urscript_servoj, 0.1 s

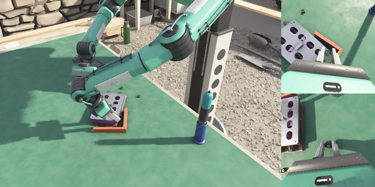R joints 29 31 -57 84 -133 44 -9, 608 -115 776, 37 43 -82, 76 -65 0, 26. L joints 63 11 -96 41 93 -95 21, 590 160 807, -57 10 -82, 18 98 0, 24. Torso joints 775. Base. Camera 975 886 1527, -46 -66 -59, -82 57 0
servoj([0.5118, 0.5359, -1.0001, 1.4645, -2.3215, 0.7752, -0.1645]) # right
rq_move(194) # right
servoj([1.0960, 0.1892, -1.6795, 0.7173, 1.6212, -1.6601, 0.3685]) # left
rq_move(200) # left
set_torso([0.775])
set_base([0.000, 0.000, 0.0000])

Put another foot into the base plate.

servoj([0.5124, 0.5353, -1.0003, 1.4633, -2.3197, 0.7755, -0.1654]) # right
rq_move(208) # right
set_base([0.000, 0.000, 0.0001])
